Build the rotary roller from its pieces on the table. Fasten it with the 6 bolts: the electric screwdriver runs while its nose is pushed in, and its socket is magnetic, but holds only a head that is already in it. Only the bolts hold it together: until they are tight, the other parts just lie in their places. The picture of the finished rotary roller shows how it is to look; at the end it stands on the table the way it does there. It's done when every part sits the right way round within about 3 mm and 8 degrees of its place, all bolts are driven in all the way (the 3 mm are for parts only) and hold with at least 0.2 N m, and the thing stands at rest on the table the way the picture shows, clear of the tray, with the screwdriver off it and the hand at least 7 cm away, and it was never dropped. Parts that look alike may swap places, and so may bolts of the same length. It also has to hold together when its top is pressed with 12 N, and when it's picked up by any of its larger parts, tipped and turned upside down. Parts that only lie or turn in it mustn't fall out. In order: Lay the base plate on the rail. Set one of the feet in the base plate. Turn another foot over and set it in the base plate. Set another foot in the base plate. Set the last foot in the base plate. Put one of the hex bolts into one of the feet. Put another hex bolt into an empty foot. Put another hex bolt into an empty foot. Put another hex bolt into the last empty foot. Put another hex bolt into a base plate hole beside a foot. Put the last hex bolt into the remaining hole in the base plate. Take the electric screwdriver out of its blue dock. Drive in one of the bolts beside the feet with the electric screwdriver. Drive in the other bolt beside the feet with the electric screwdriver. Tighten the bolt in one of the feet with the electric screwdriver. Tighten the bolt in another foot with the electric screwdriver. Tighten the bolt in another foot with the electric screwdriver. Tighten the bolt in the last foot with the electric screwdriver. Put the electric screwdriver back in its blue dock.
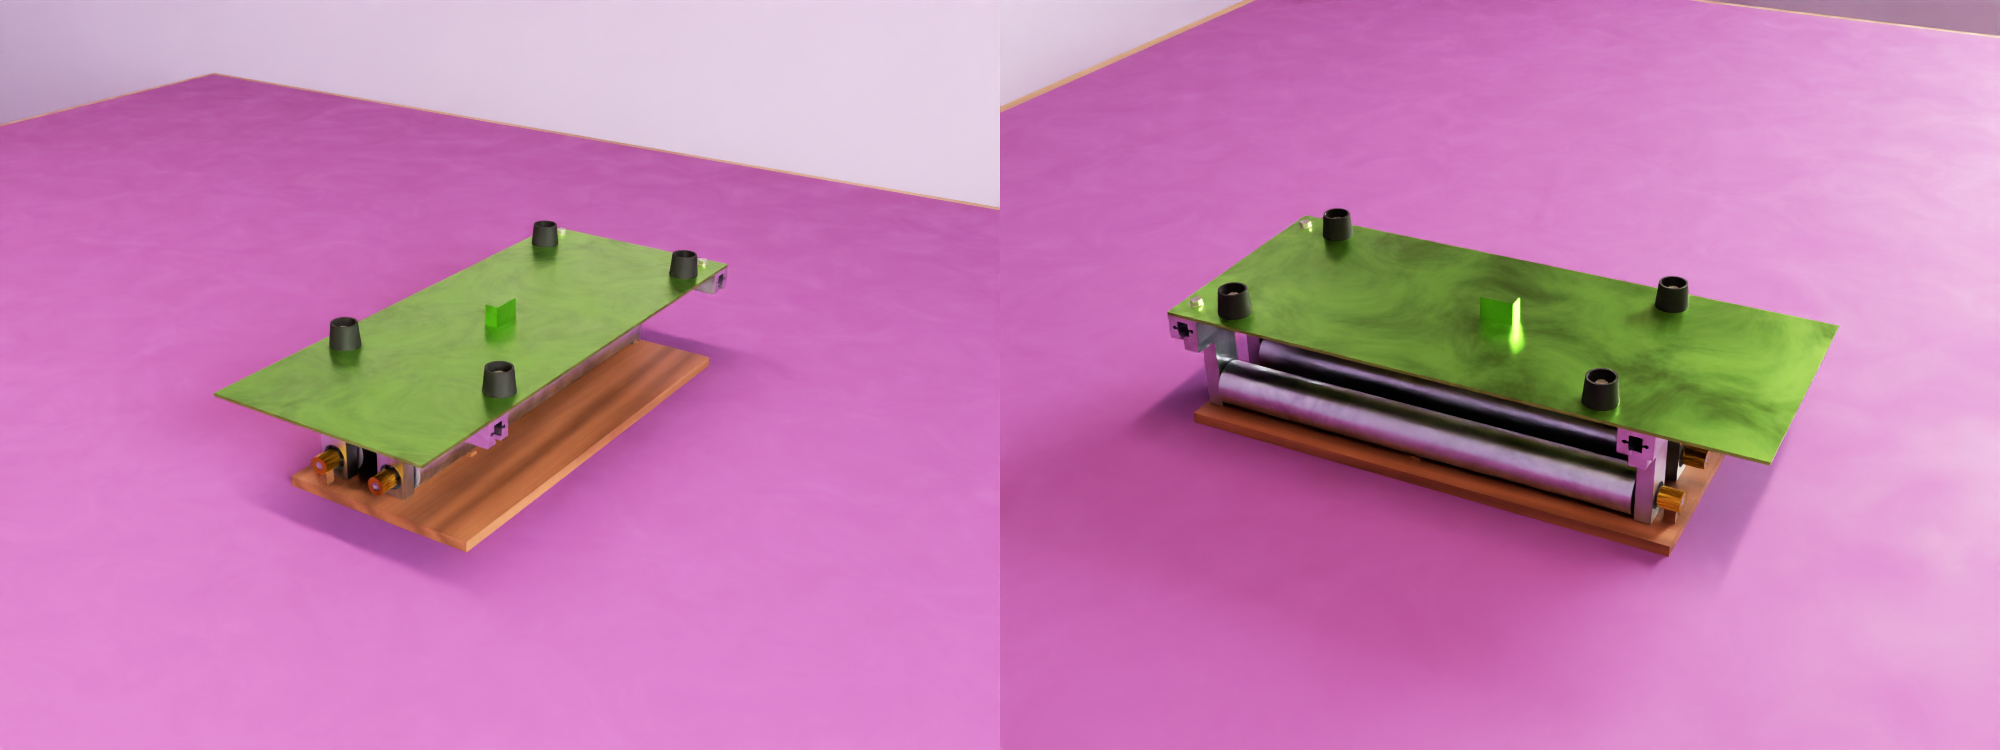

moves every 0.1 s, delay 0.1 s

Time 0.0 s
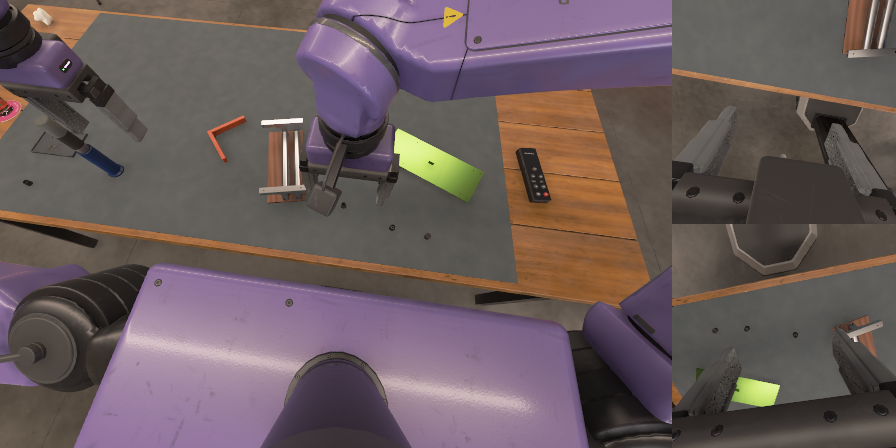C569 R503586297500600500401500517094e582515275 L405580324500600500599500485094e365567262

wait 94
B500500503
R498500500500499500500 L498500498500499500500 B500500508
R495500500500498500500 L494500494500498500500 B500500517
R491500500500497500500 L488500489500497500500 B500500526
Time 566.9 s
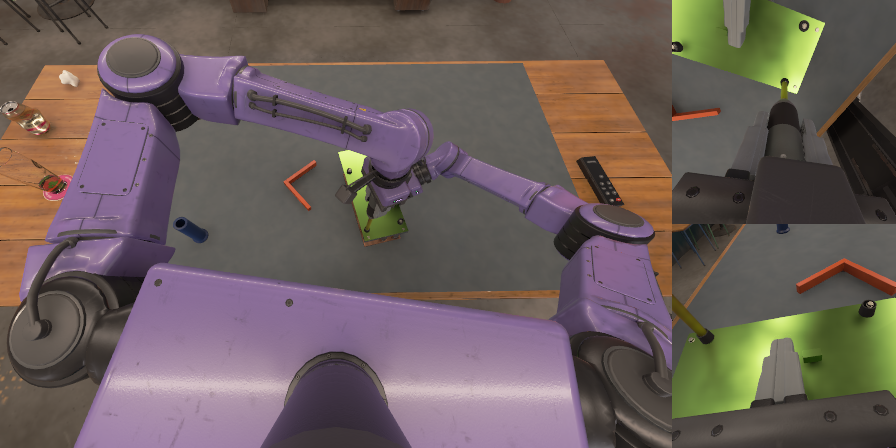C569 R526661335414548480478501597000e606595280 L520624309500600501537501407034e438559323

L500498500
hold
hold
hold
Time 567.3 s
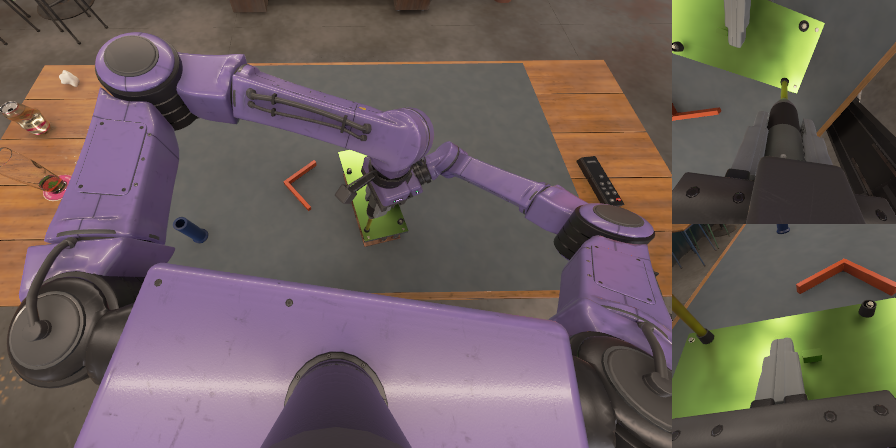C569 R526661335414547480478501597000e605595280 L520623309500600501537501407034e438559323

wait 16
L500501500
L500502501
L500504501
L500505501
L500506501
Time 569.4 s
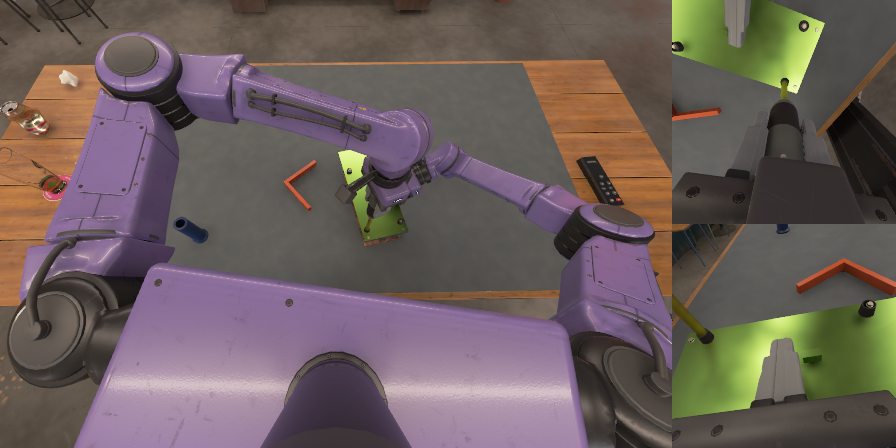C569 R526661335414548480478501597000e606595280 L520624309500600501537501407034e438559323

L500506501
hold
L500505501
hold
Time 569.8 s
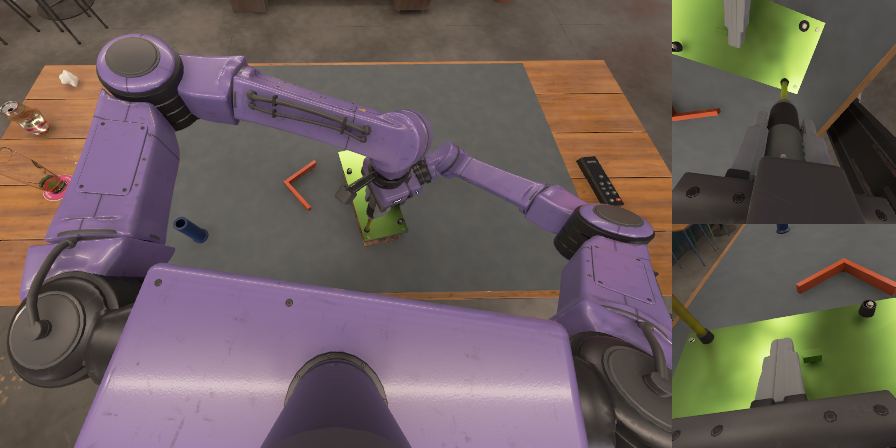C569 R526661335414548480478501597000e606595281 L520624309500600501537501407034e438559323

Le500507500
hold
hold
hold
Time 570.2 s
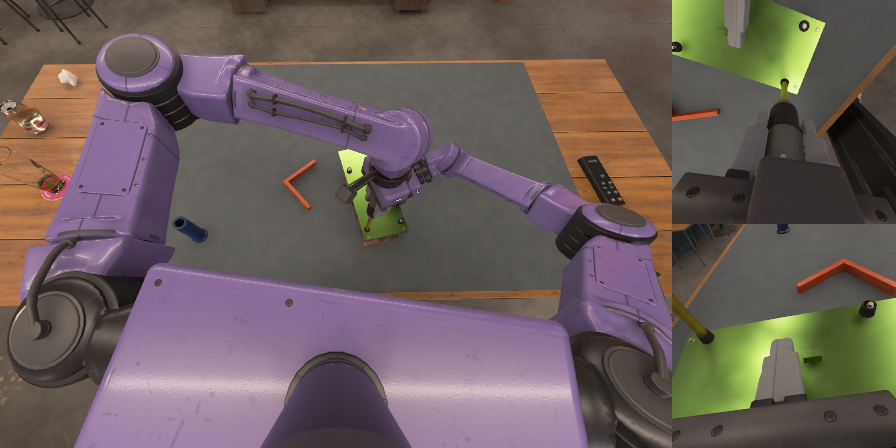C569 R526660335414547480478501597000e606594280 L520623309500600501537501407034e438558323

hold
L500504501
hold
L500505501
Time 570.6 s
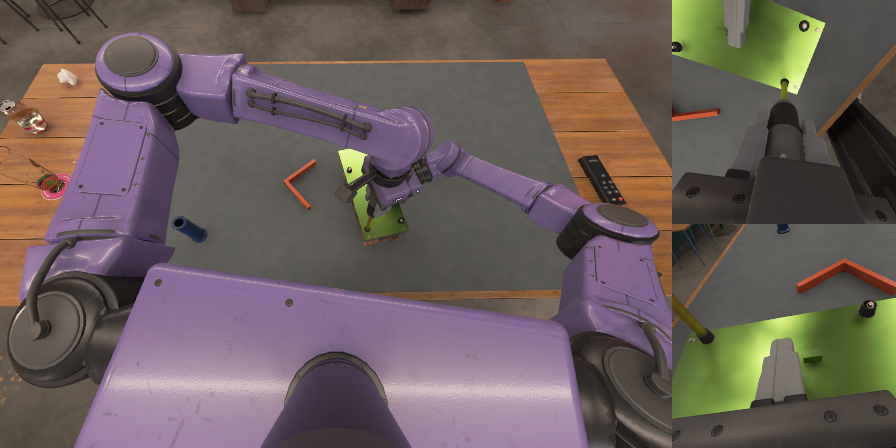C569 R526659335414548480478501597000e606594280 L520623309500600501537501407034e438559323

hold
hold
hold
hold
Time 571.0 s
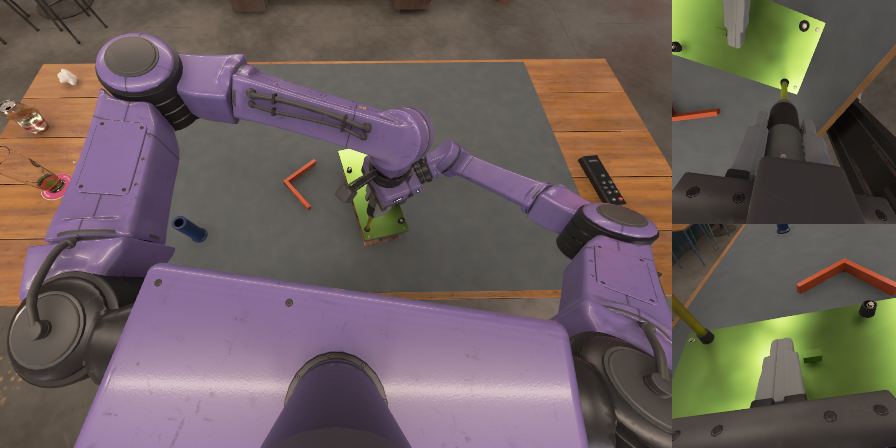C569 R526659335414548480478501597000e606594280 L520623309500600501537501407034e438559323

hold
hold
hold
hold
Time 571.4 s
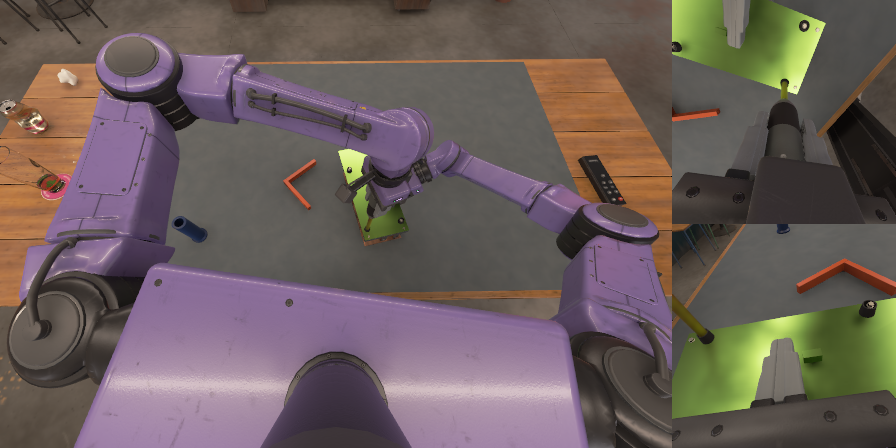C569 R526659335414548480478501597000e606594280 L520623309500600501537501407034e438559323

L500505501
hold
hold
hold
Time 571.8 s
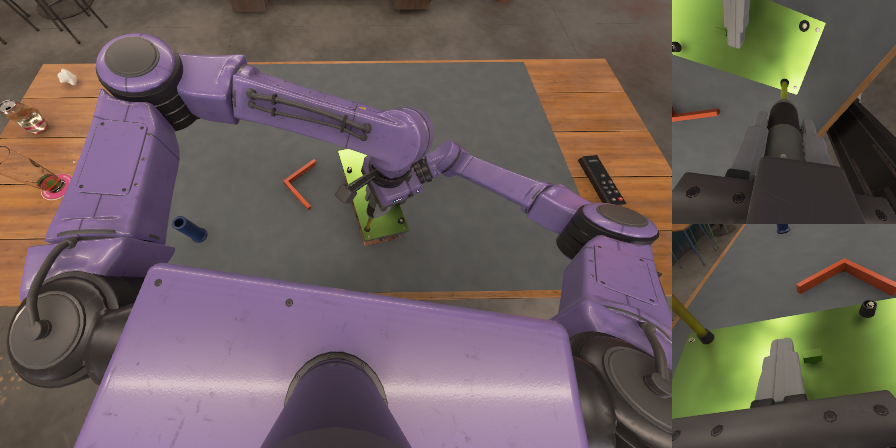C569 R526659335414548480478501597000e606594280 L520624309500600501537501407034e438559323

L500504500
hold
hold
hold
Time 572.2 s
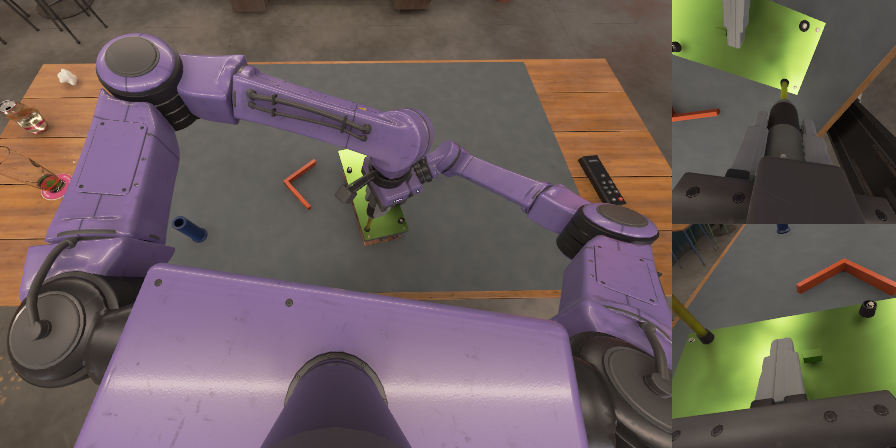C569 R526659335414548480478501597000e606594280 L520624309500600501537501407034e438559323

hold
hold
L500504501
hold
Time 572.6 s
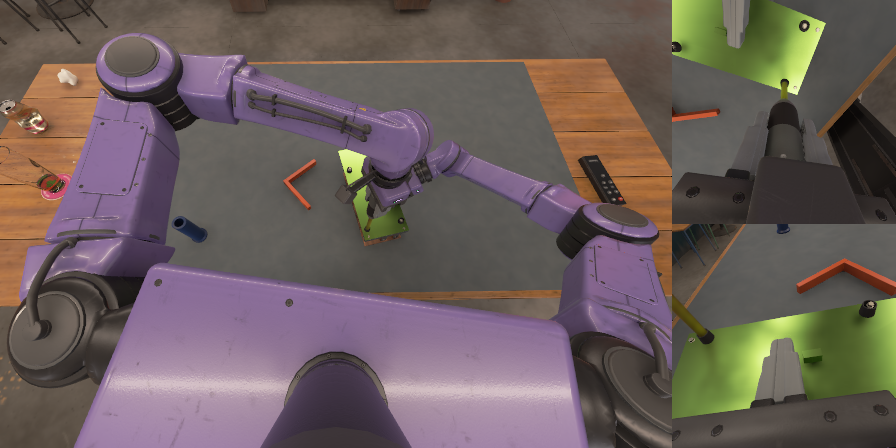C569 R526659335414548480478501597000e606594280 L520624309500600501537501407034e438559323

L500505501
hold
hold
hold
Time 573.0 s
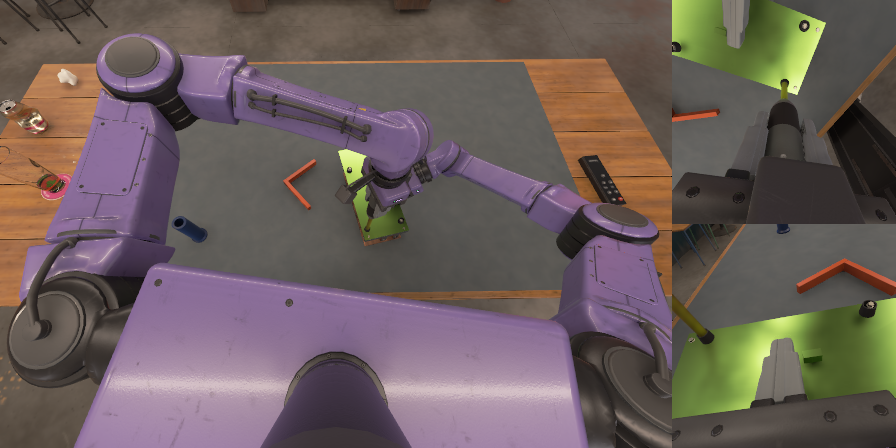C569 R526659335414548480478501597000e606594280 L520624309500600501537501407034e438559323

hold
hold
hold
hold
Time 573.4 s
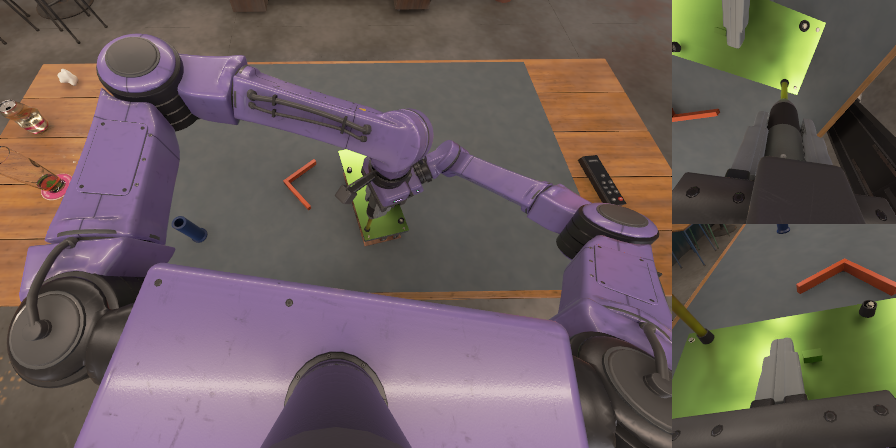C569 R526659335414548480478501597000e606594280 L520624309500600501537501407034e438559323

hold
hold
hold
hold
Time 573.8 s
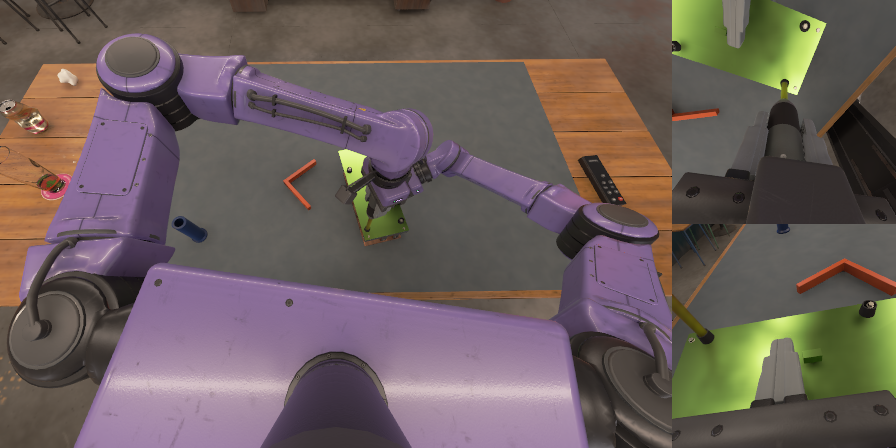C569 R526659335414548480478501597000e606594280 L520624309500600501537501407034e438559323

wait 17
L500503501
L500501501
L500499501
L501497501
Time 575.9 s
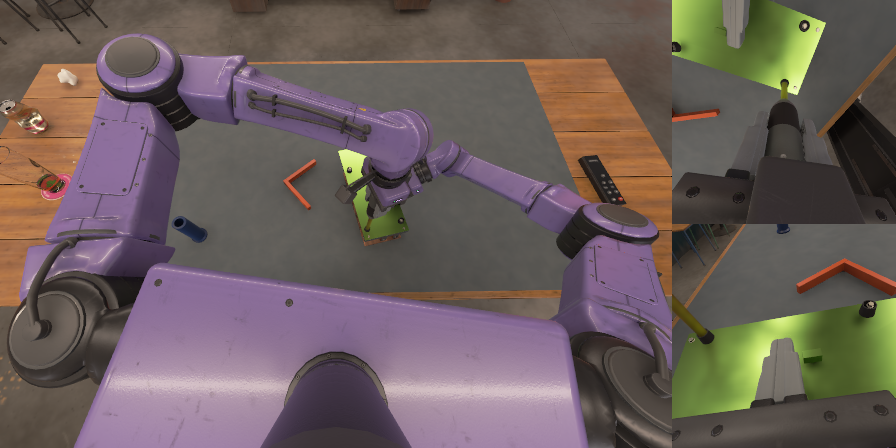C569 R526659335414548480478501597000e606594280 L520624309500600501537501407034e438559323

L501496501
L500496501
L500494501
L499490501
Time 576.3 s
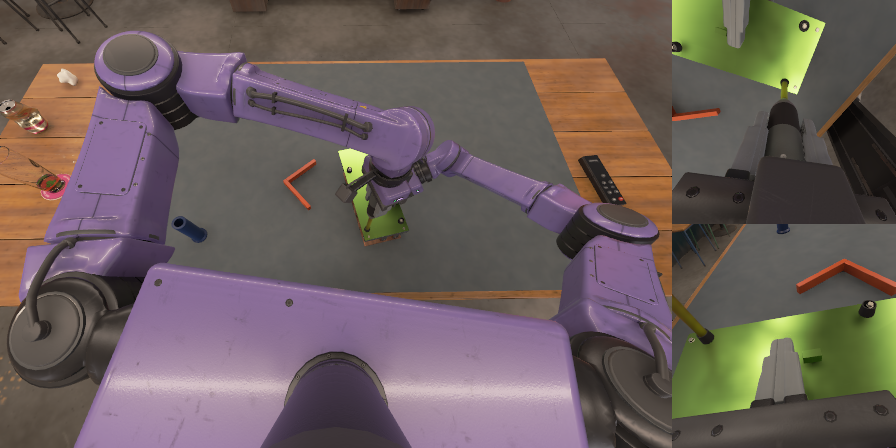C569 R525659335414547480477501597000e606594280 L520623309500600501537501407034e438558323

L499481503
L497474506e495487498
L496466517
L493461530
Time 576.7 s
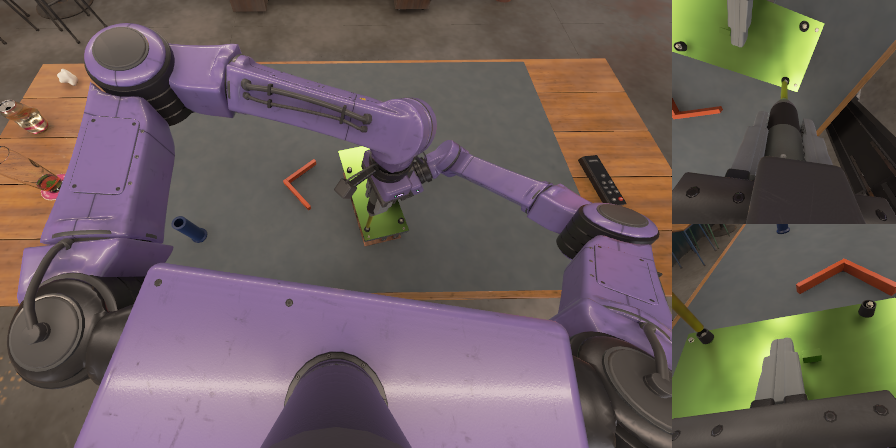C569 R526659335414548480478501597000e606594280 L520619309500600500537500407034e437555322

L490464544e487488498
L488470554
L486479562e489501500
L485487567
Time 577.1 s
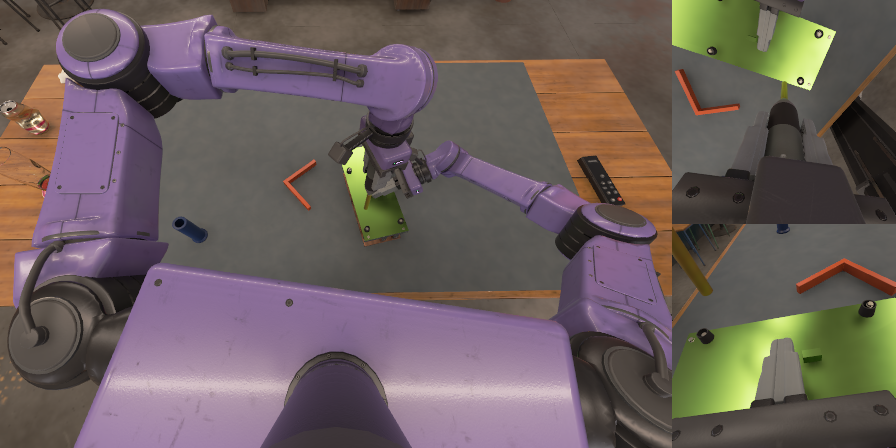C569 R526660335414548480478501597000e606595280 L517609320500600500537500407034e434552322

L484495570e495511501
L483503569
L484513563
L485521555e502521504
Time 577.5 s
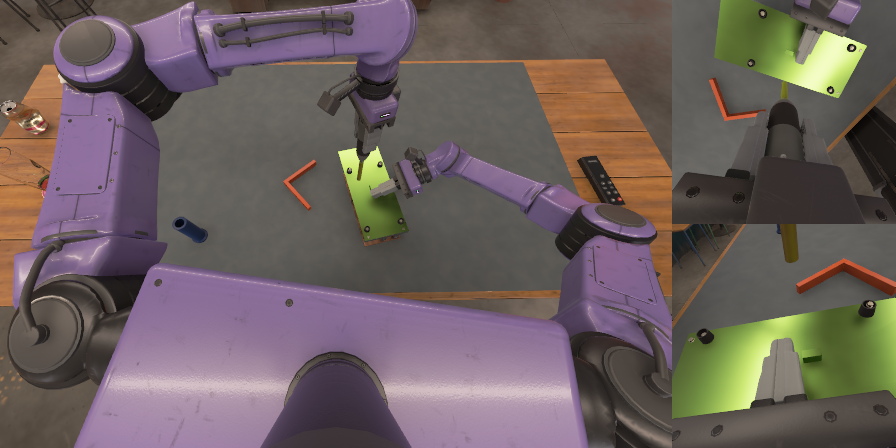C569 R526660335414547480478501597000e606595280 L513606341500600500537500407034e432554322

L488525541
L492524527
L495518514
hold
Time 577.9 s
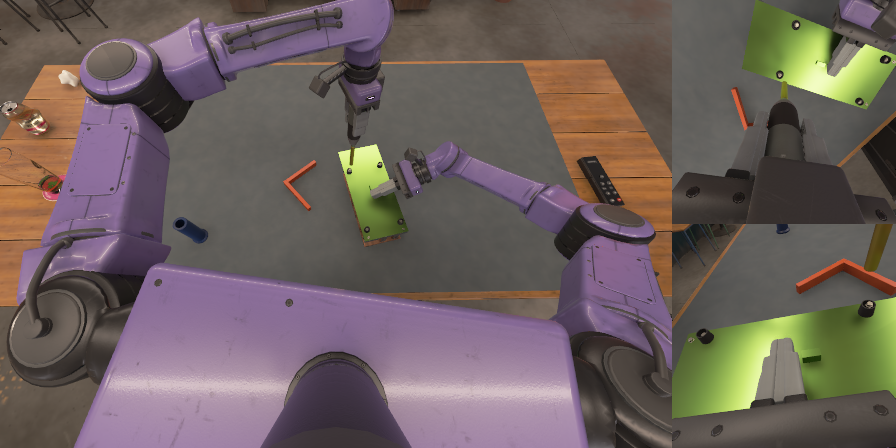C569 R526661335414548480478501597000e606595280 L509613355500600500537500407034e432561323

hold
hold
hold
hold
hold
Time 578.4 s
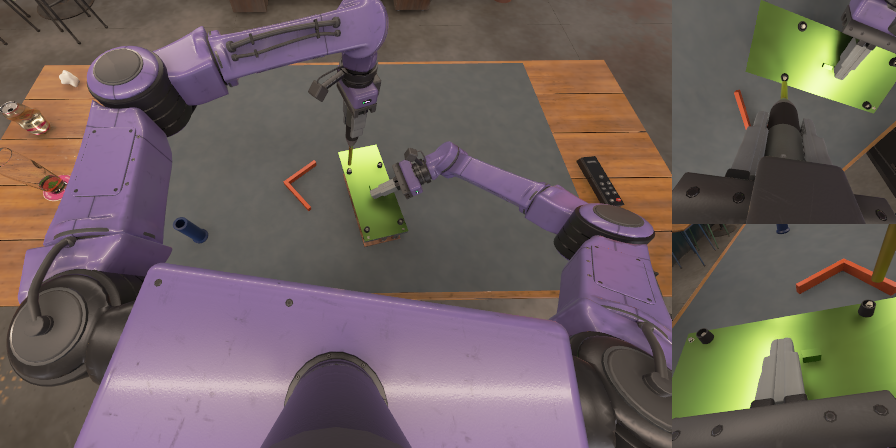C569 R526661335414547480478501597000e605595280 L509616357500600500537500407034e432562323

hold
hold
hold
hold
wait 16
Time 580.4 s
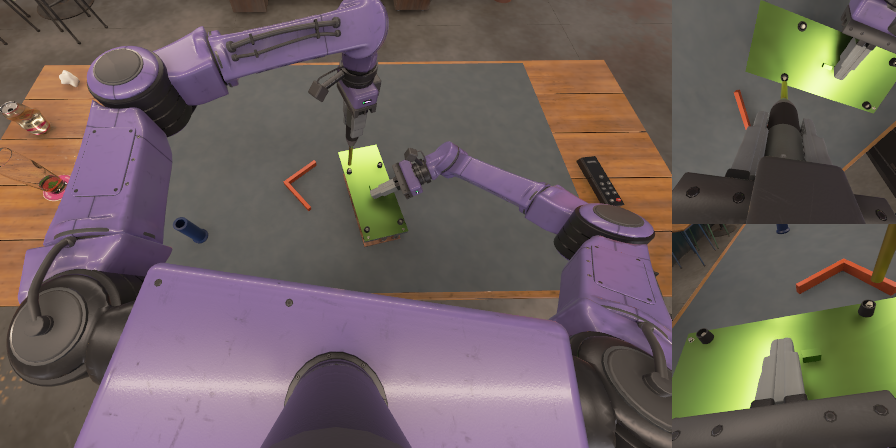C569 R526661335414547480478501597000e605595280 L509616357500600500537500407034e432562323

hold
hold
hold
hold
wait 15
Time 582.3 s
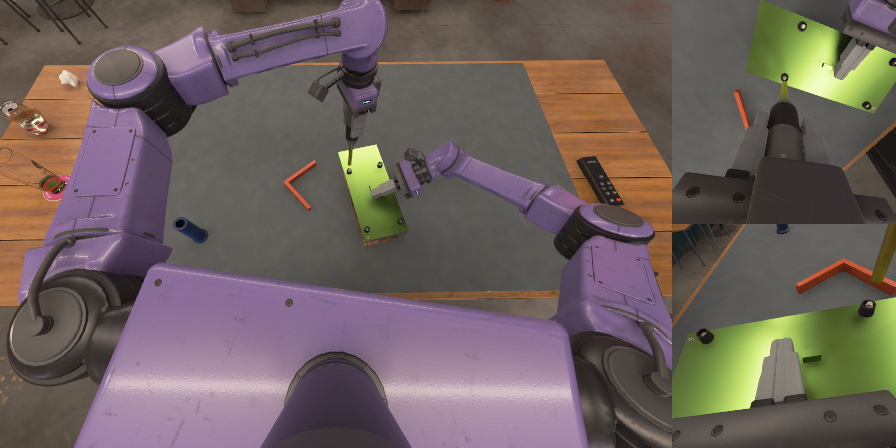C569 R526661335414547480478501597000e605595280 L509616357500600500537500407034e432562323

hold
L501502501
L501506502
L502510502
L502513501
L501513501
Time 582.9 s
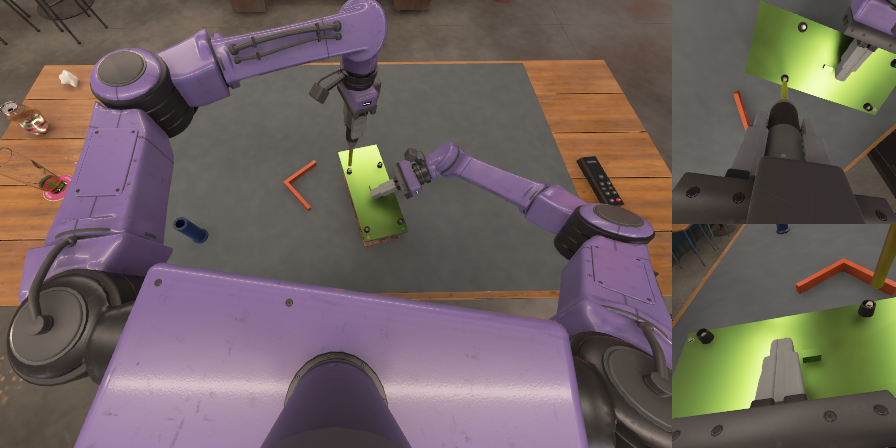C569 R526661335414547480478501597000e605595280 L509618357500600500537500407034e432563323

L500512500
L500509500
L500507500
L500505501e501506500
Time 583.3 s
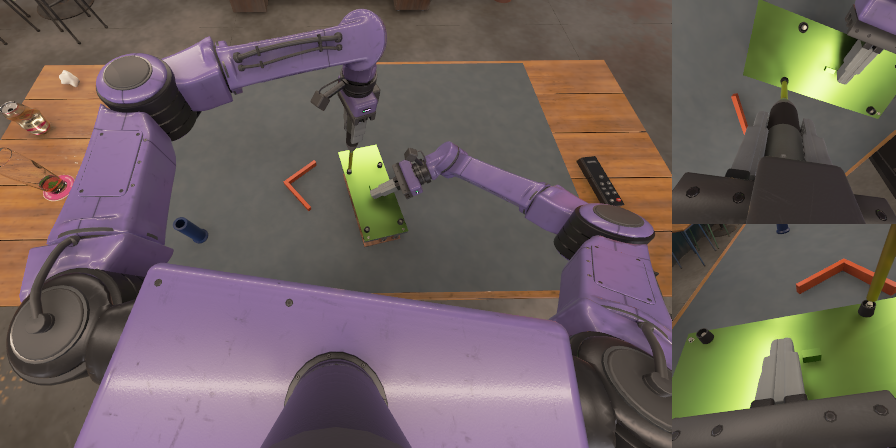C569 R526661335414547480478501597000e605595280 L509621357500600500537500407034e433565323

Re501502499 L500504500
L500503500
L499501500
L498502499
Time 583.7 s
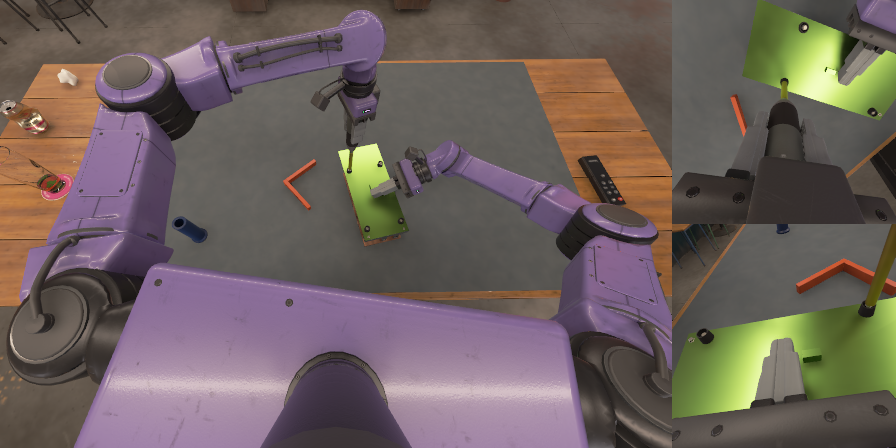C569 R526660335414547480478501597000e606595280 L509622357500600500537500407034e433565323

L498503499
hold
hold
L500504501e501505500
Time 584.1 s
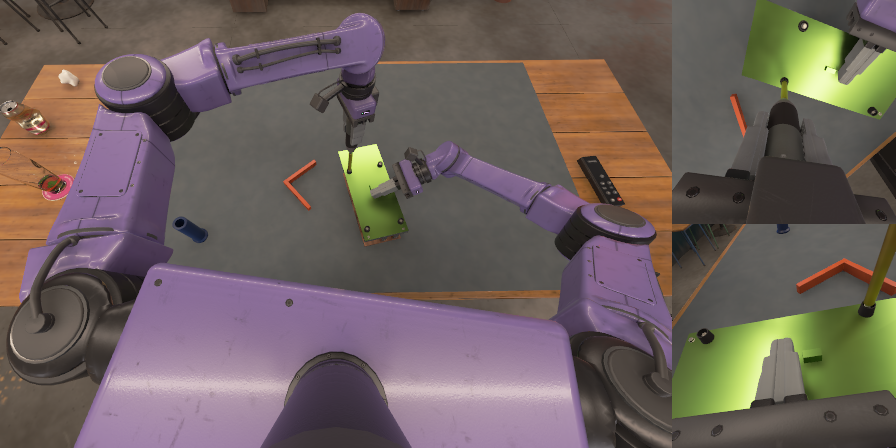C569 R526660335414548480478501597000e606595280 L509622357500600500537500407034e432565323

Re500500500 L500505501
L500506501e501506500
Re498497500 L499506502
L500506501e501506500
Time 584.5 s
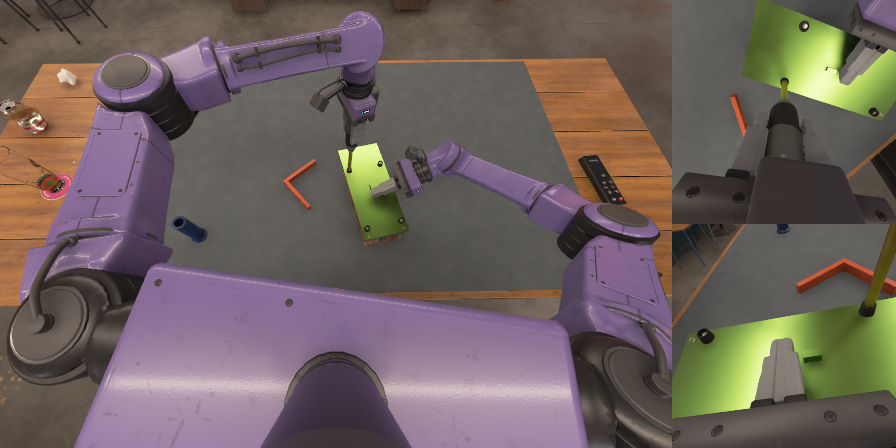C569 R526659335414548480478501597000e606594280 L509622357500600501537501407034e432564323

Re498497500
L500505501e501505500
Re498497500
Le500505500
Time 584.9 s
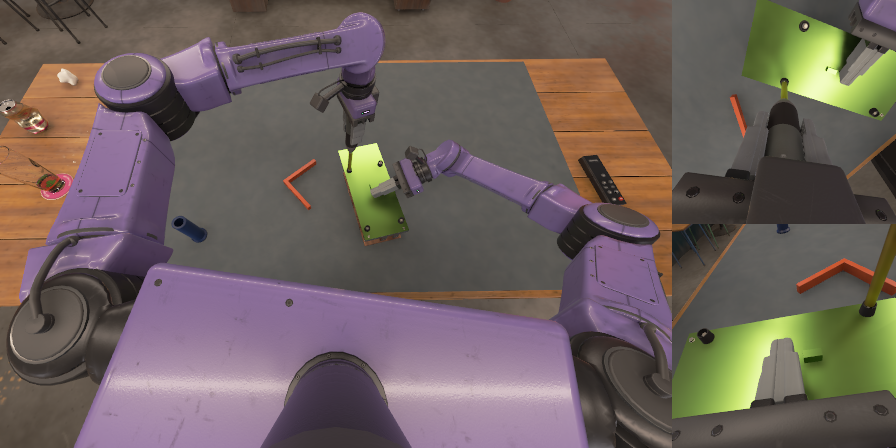C569 R526659335414548480478501597000e606594280 L509622357500600501537501407034e432564323

Re498497500
Le500505500
Re498497500
L500503501e501504500
